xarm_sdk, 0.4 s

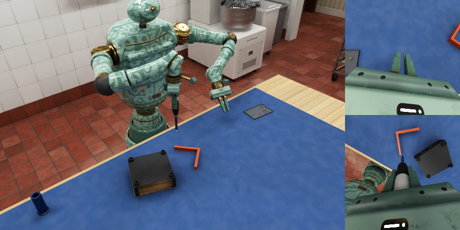R 487 -105 293, 0 0 -100, 73 -68 0, 30. L 472 241 100, 69 -18 -70, -31 -95 -7, 11. Base. Camera 1365 -722 1008, -67 46 -59, 59 81 -5
right.set_servo_cartesian([487.0, -105.2, 293.3, -179.8, -0.1, 47.2])
right.set_gripper_position(231)
left.set_servo_cartesian([471.8, 240.7, 100.3, -174.6, -45.3, -22.2])
left.set_gripper_position(83)
base.move(0.0, 0.0, 0.0)

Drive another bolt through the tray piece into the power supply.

right.set_servo_cartesian([498.3, -202.6, 287.6, -180.0, 0.2, 28.3])
right.set_gripper_position(1)
left.set_servo_cartesian([489.2, 338.1, 84.5, -176.7, -18.0, -24.2])
base.move(0.0, 0.1, 0.0)
